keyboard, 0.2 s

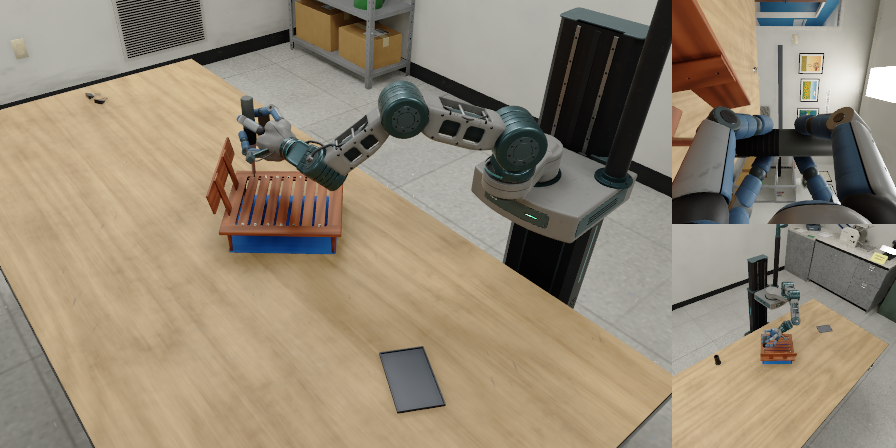R -223 750 1404, -67 0 74, 52 -71 47, 42, tips 0 -31 156, 30 0 156, 0 31 157, -31 0 157. Base. Camera 1746, 0 61 79, 100 0 0

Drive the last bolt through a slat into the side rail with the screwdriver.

> f1 x15
